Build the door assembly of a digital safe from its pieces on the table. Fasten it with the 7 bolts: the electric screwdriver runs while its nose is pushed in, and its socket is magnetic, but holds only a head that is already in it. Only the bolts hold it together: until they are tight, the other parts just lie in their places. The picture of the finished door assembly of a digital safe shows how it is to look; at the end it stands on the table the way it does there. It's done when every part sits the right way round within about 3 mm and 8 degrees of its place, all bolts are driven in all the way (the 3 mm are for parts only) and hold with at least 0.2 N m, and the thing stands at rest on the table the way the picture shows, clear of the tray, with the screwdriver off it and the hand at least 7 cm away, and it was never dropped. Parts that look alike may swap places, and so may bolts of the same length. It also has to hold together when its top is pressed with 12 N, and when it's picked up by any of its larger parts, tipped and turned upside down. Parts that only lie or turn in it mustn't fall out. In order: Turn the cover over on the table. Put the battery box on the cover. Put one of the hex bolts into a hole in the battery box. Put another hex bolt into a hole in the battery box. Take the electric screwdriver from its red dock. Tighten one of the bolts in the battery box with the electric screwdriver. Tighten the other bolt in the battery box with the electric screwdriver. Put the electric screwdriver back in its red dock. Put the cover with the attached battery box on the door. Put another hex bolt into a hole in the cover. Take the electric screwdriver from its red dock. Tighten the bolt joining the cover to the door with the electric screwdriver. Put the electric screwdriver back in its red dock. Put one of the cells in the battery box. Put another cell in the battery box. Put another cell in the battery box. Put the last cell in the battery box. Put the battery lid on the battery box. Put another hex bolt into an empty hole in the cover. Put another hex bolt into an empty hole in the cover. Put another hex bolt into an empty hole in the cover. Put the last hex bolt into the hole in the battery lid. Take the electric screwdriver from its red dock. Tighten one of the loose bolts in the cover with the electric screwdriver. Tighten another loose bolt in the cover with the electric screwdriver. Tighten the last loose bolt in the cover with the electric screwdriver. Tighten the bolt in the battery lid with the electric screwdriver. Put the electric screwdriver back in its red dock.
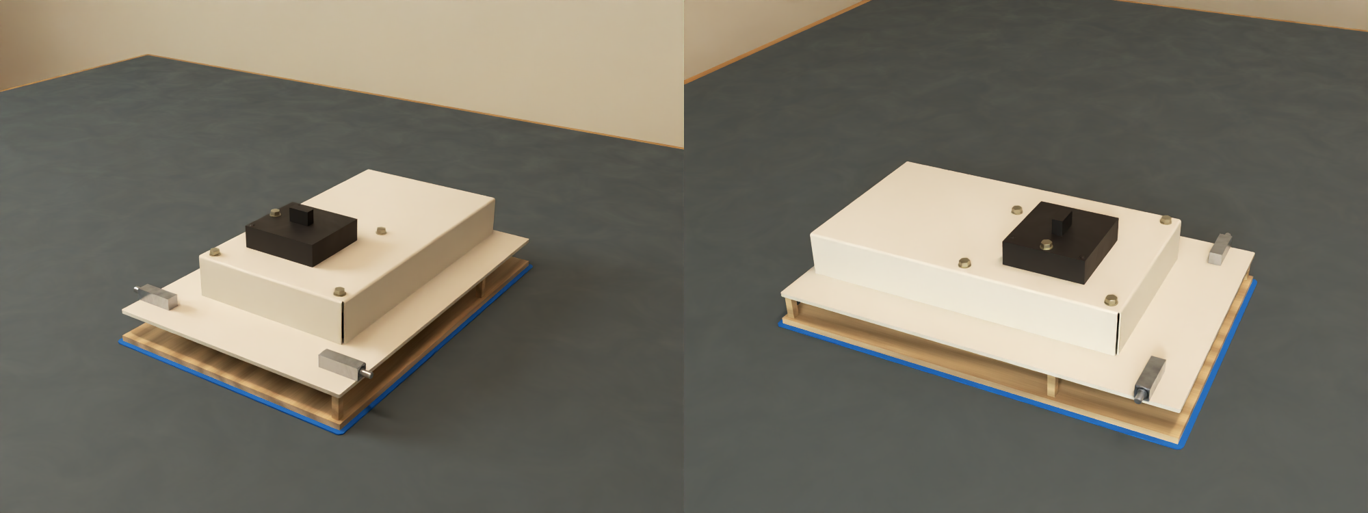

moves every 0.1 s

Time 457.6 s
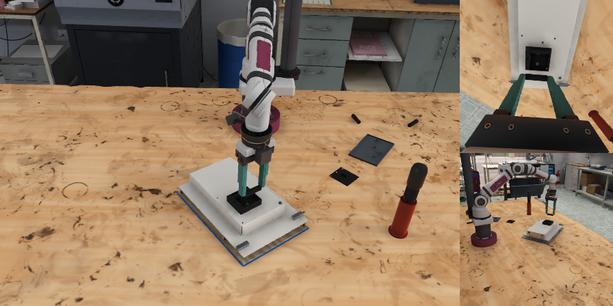C536 R518672442498600503583500555048

R501507500
hold
R500501500
hold
hold
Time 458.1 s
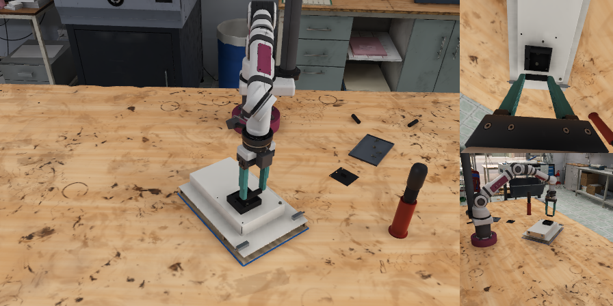C536 R519674441498600502582500557048

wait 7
R499502501
R496506504499500500500
R495509505
R496511505
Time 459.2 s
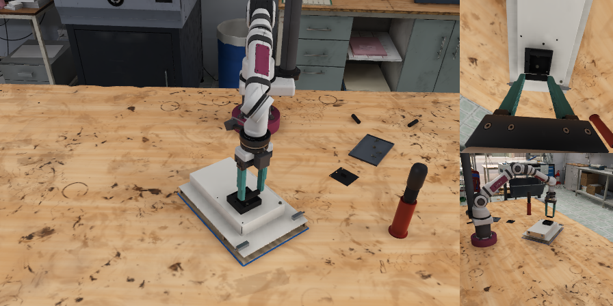C536 R517677443498600501582501557048

R497511504
R498509502
R499508501
R499506500
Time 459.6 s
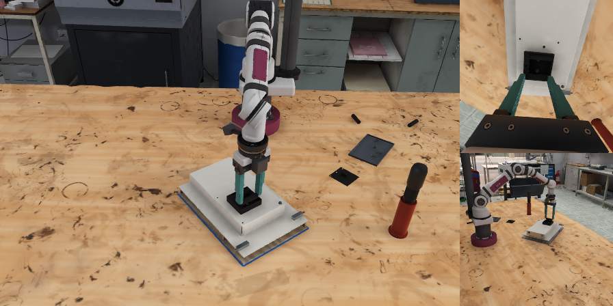C536 R516681444498600502582501557048

R499504499
R500503499
hold
hold
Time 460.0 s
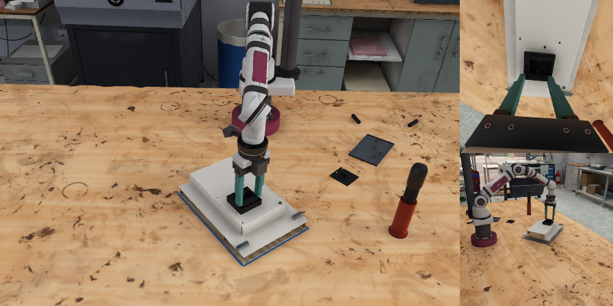C536 R516682444498600502582501557048

hold
hold
hold
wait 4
R501502500499500501500
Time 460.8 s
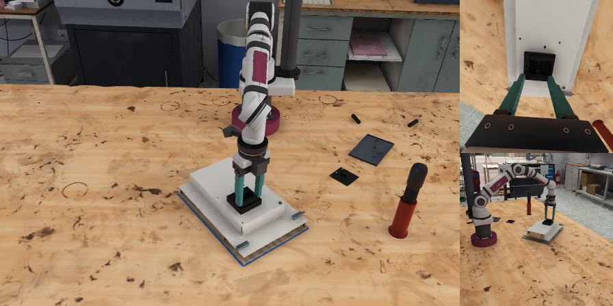C536 R516682444497600501582501557048

R501500501498499503500
R502499501497499505500
R502500502496500506500
R502500502497500505500
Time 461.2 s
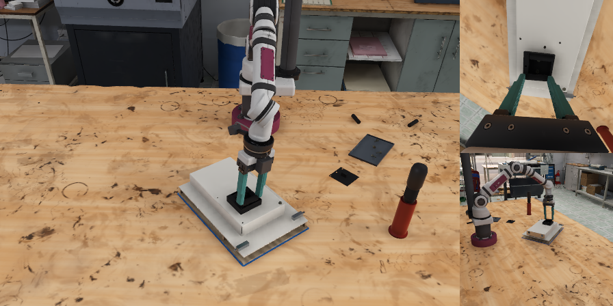C536 R517682444490599496581510557048

R503500502499500502500
R503500502
hold
R501500501501500499500
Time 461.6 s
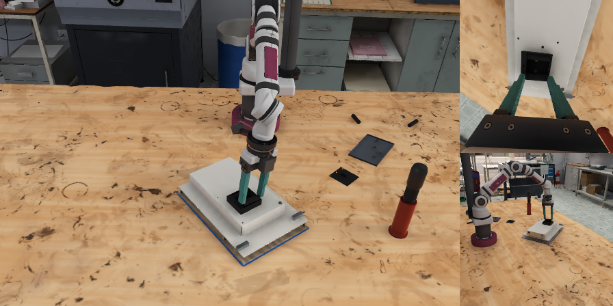C536 R518682445489599496581511557048

R500501500502500496500
R500502500504500494500
R500502500504500494500
R499502500503500496500
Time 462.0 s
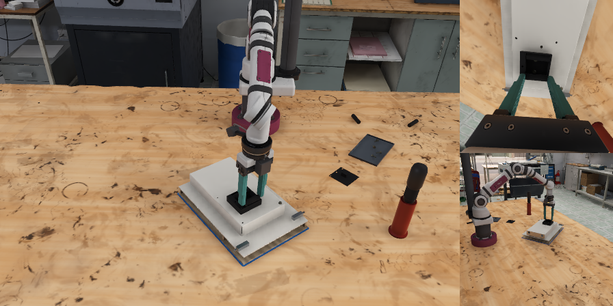C536 R518683445497600501582502557048

R499502499
R500503500
R500502500
R500503500
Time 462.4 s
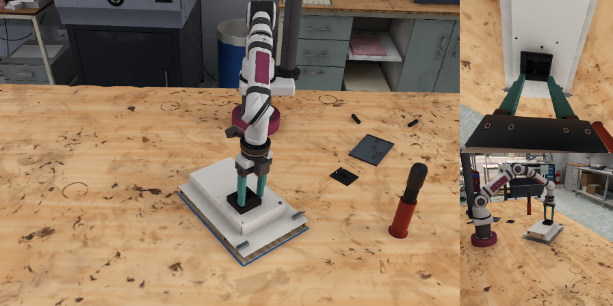C536 R518683445497600502582501557048

hold
R501503499
hold
R501503500500500499500
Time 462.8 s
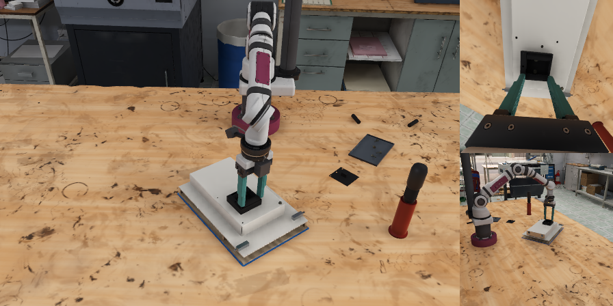C536 R518683444497600502582502557048

hold
hold
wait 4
R501504501
hold
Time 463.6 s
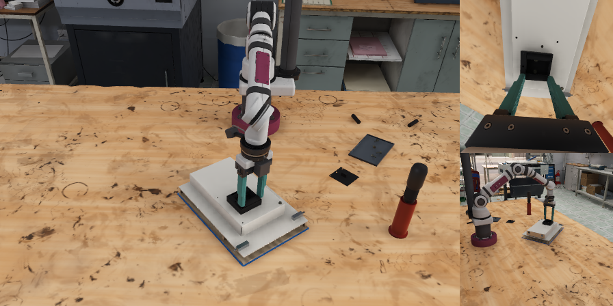C536 R518683444497600501582502557048

R501505501
hold
hold
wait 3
R501505501
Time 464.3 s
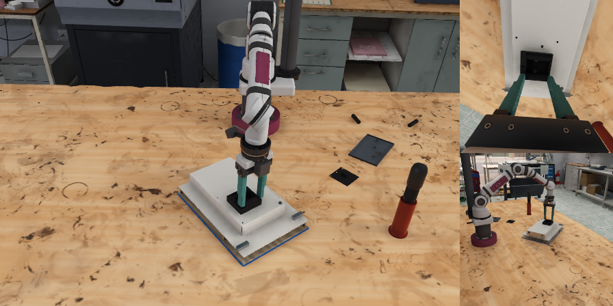C536 R518683444497600501582502557048

hold
hold
R501505501
hold
hold
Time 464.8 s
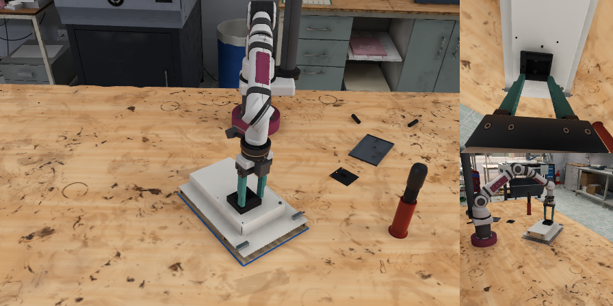C536 R518683444497600501582502557048

hold
R501504502
hold
R502505502
R502506502
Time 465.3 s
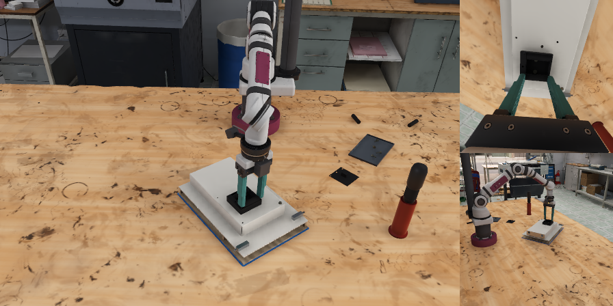C536 R518683445497600501582502557048

hold
hold
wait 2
R501506502501500499514
R501506502501500499506
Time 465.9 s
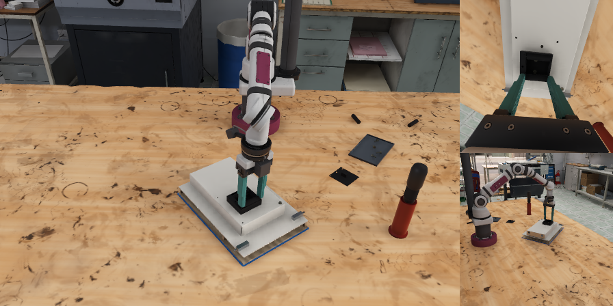C536 R518684445497600501582502557050

hold
hold
hold
R500503500501500499500
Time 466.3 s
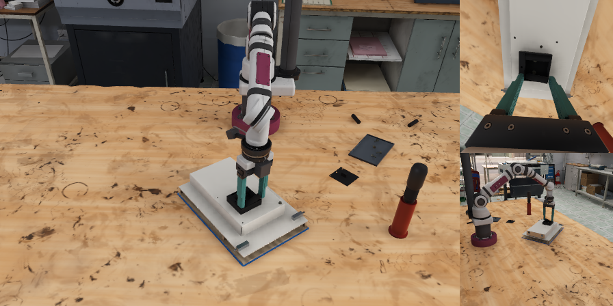C536 R518684445497600501582502557053

hold
hold
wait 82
R500502500
R500501500
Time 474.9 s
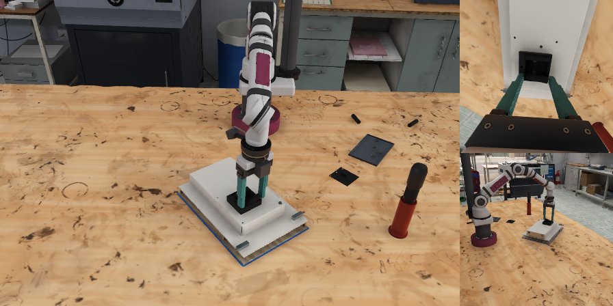C536 R518684445497600501582501557054

R500500500
hold
R500500500500500500508
hold
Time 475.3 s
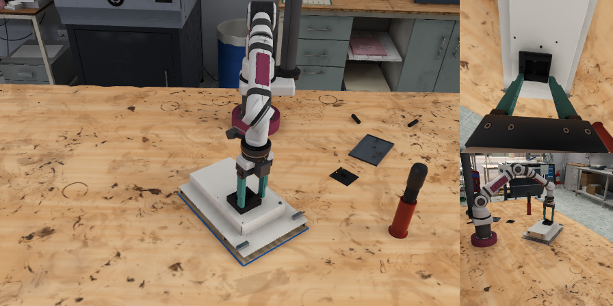C536 R518684445497600502582501557058

hold
hold
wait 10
R500494500
R500487500
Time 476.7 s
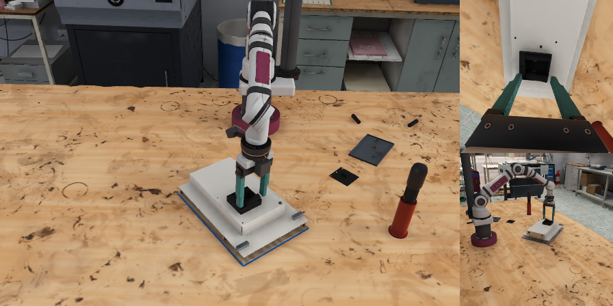C536 R518683445497600502582501557062

R500485500500498499500
R500487500500494499500
R501491501500490500500
R501496501500485500500
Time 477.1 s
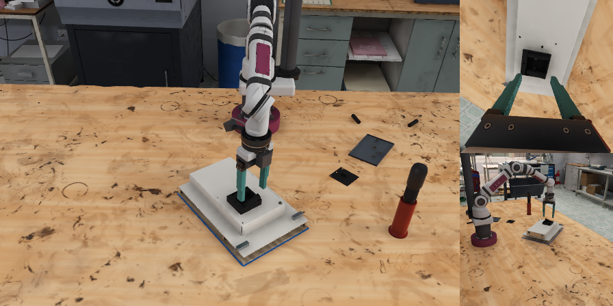C536 R518678445498600501577501564062

R501499501501483500500
R501500501500482500500
R502500501500482500500
R502500501500482500500
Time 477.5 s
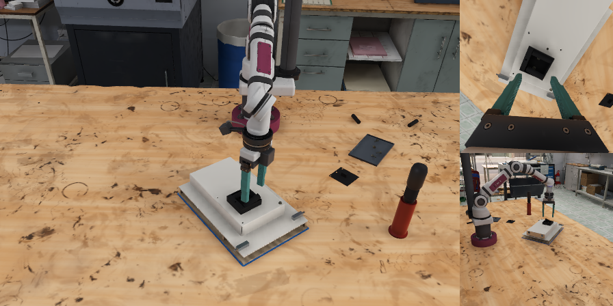C536 R519678446498600501555500584062

R501500501500482499500
R501500501500482499500
R502500501500483500500
R502500501500483500500
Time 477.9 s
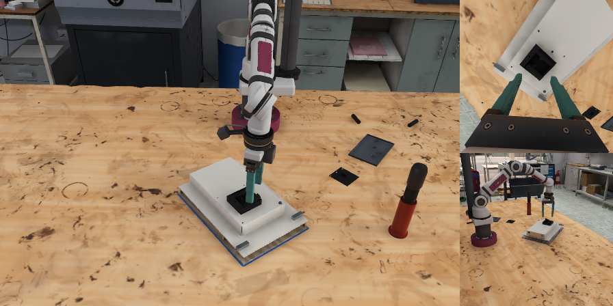C536 R520678447498600500531500595062

R501500501500482499500
R501501501500482499500
R502501501500482500500
R502500502500482500500
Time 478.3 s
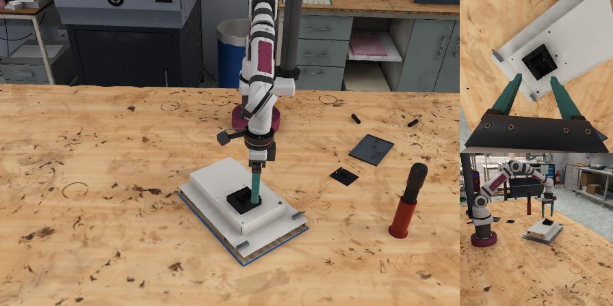C536 R521678447499600500508500600062

R502500502500483500500
R502500501500483500500
R502500500500482499500
R502500501500482499500
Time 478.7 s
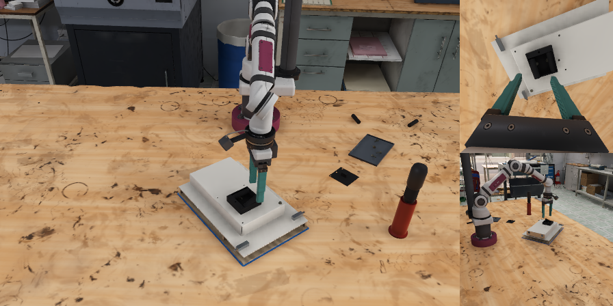C536 R521678448500600500477500597062

R502500501500482500500
R502500501500483500500
R501500501500483499500
R501500501500483499500
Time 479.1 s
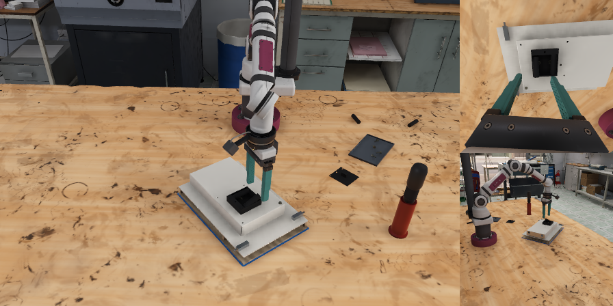C536 R522678449500600500453500588062

R501500501500487500500
R501500500500491500500
R501500500500495500500
hold
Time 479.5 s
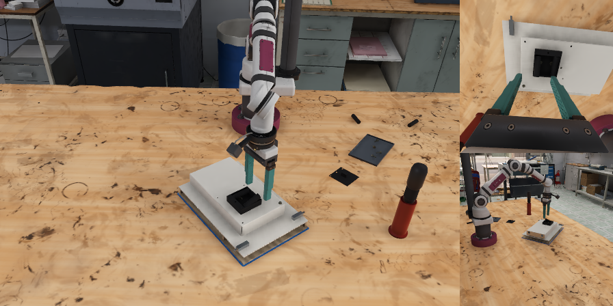C536 R522678449500600500443500582062

R500500500
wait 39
R500502500500500500464
R499505500
R499507500
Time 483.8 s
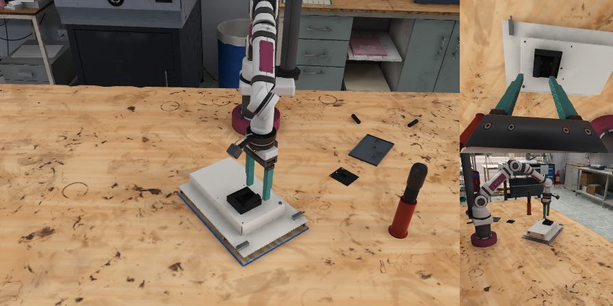C536 R522679449500600500443500582047

R499508500
R500508499
R500507499
R500506500
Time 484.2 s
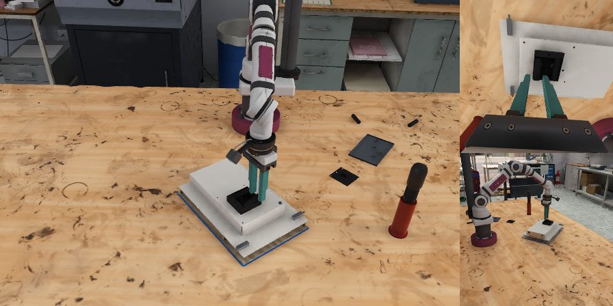C536 R522682449500600500443500582026

R500505500
R500504500
hold
R500501500
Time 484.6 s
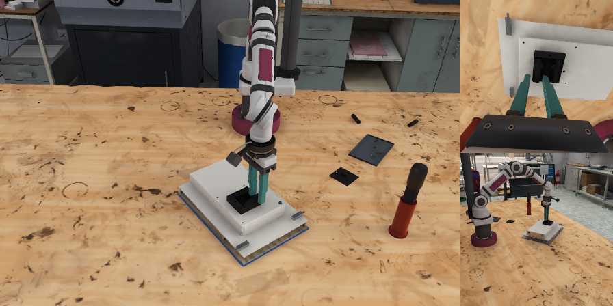C536 R522684449500600500443500582026

R500501500500500500474
hold
hold
hold
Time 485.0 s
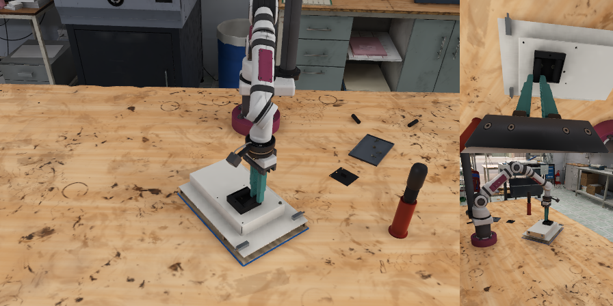C536 R522684449500600500443500582013

hold
hold
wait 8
R500498500
R500494500
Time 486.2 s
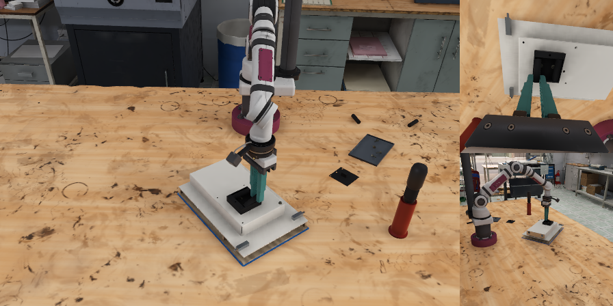C536 R522684449500600500443500582013

R500489500
R500482500
R503479501500499500500
R510480504499496501500
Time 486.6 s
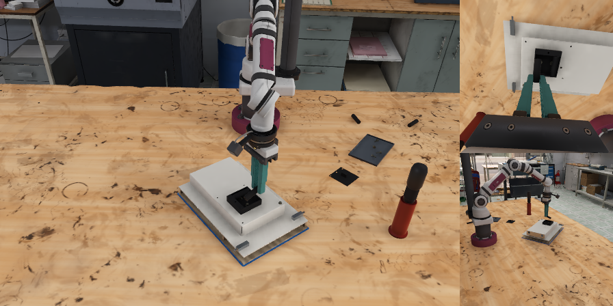C536 R523676449500600499442501581013

R518487508498493502500
R528497512496490503500
R536507514496488503500
R538515515496487504500
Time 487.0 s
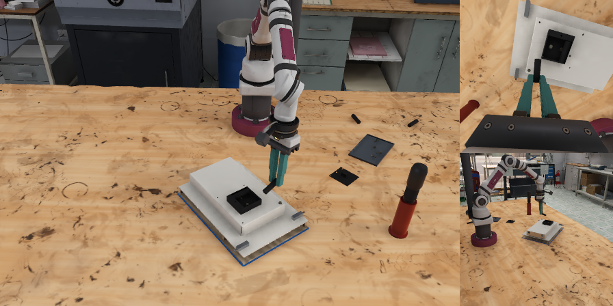C536 R535676454495600493430501571013

R538519515495486504500
R539520515495486503500
R539521515495486503500
R538523515495486503500
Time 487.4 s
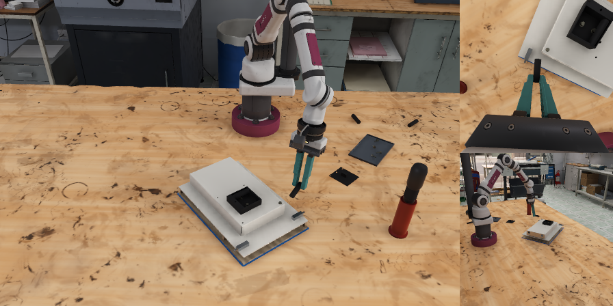C536 R550684460491599485418501557013

R535524514496487503500
R531526512497489502500
R525525510497491501500
R518522507497494501500
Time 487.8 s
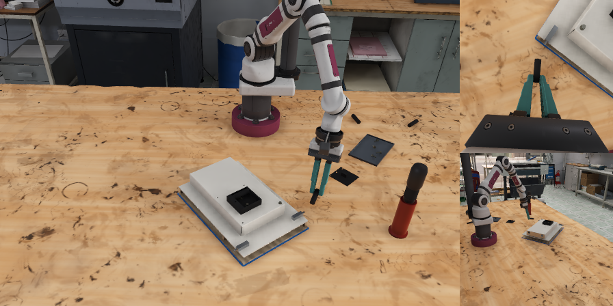C536 R564696465490597478409500542013

R512518505499496501500
R508513502
R504510500499499500500
R501509501
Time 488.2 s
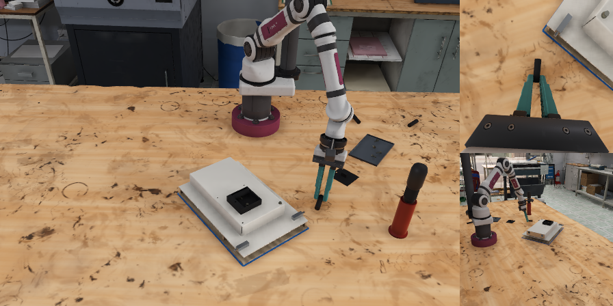C536 R567701466490597476408500539013

R500508501
R500506500
R500505500
R500503500
